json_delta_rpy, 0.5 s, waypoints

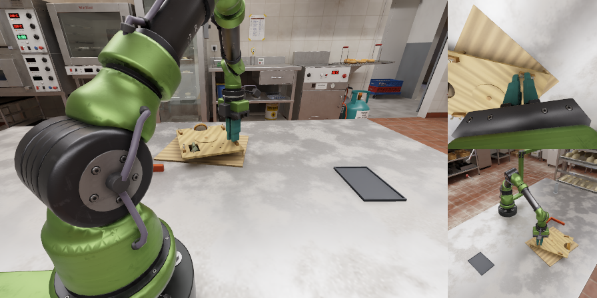R 463 -170 59, 0 -1 -100, -78 -63 0, 11. Camera -174 -122 314, 90 -2 -43, -3 -100 -1

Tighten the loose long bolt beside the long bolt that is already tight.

{"arm": {"position": {"x": 1.1, "y": -1.2, "z": 0.2}, "rotation": {"roll": 0.0, "pitch": 0.0, "yaw": -0.3}, "grip": 0.20}}
